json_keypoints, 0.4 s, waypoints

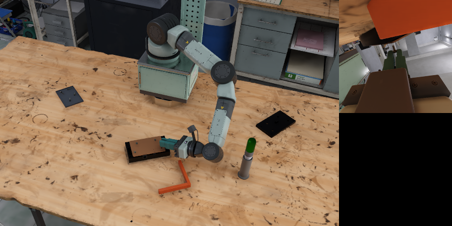R 397 106 73, -14 -97 -20, 98 -17 13, 8. Camera 1398 423 1161, -72 -21 -66, -30 95 3
{"arm": {"points": [413.8, 222.1, 97.1, 383.2, 108.1, 71.0, 410.5, 103.4, 74.7]}}

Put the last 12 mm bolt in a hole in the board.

{"arm": {"points": [415.2, 222.8, 91.5, 388.3, 108.5, 65.1, 407.9, 105.0, 67.9]}}
